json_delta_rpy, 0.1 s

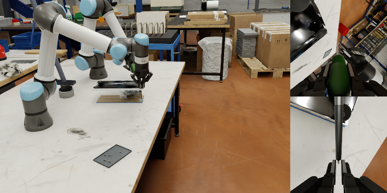R 577 -138 159, -10 18 -98, 87 49 0, 10. L 493 10 212, 45 -79 -41, 74 7 67, 30. Camera 982 -1584 703, -24 89 -38, 97 24 -4

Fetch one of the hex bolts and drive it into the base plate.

{"right": {"position": {"x": 0.4, "y": -0.3, "z": -0.1}, "grip": 0.12}, "left": {"grip": 0.00}}
